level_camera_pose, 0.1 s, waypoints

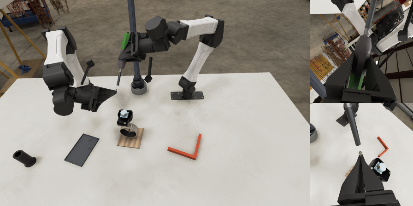R -190 471 487, 83 52 19, 49 -54 -68, 2. L -148 380 590, -93 25 28, -37 -73 -58, 30. Camera 717, -3 75 66, 100 3 0
R452618372583552519549446432002 L463595397407525528463427442030

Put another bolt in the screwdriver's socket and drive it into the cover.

R453617372583552519549445432001 L463595397407525528463427442020
